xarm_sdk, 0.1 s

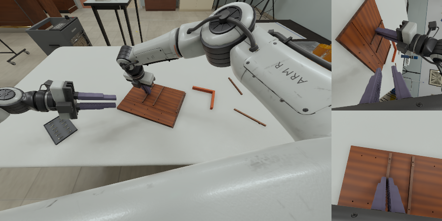R 600 -10 33, 29 -18 -94, -54 -84 0, 5. L 462 134 142, 12 -91 -39, 23 -35 91, 26. Base. Head -12 55. Camera 140 -15 485, 56 -12 -82, -21 -98 0
right.set_servo_cartesian([599.9, -10.0, 32.7, -179.8, -19.9, -32.9])
right.set_gripper_position(36)
left.set_servo_cartesian([462.0, 134.3, 141.8, 113.1, 9.5, 11.8])
left.set_gripper_position(173)
base.move(0.0, 0.0, 0.0)
head.move(-12.0, 55.1)

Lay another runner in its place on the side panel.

right.set_servo_cartesian([601.1, -9.2, 31.7, -179.8, -19.9, -32.9])
right.set_gripper_position(136)
left.set_servo_cartesian([462.1, 134.2, 141.9, 113.1, 9.6, 11.7])
base.move(0.0, 0.1, 0.0)
head.move(-11.9, 55.1)
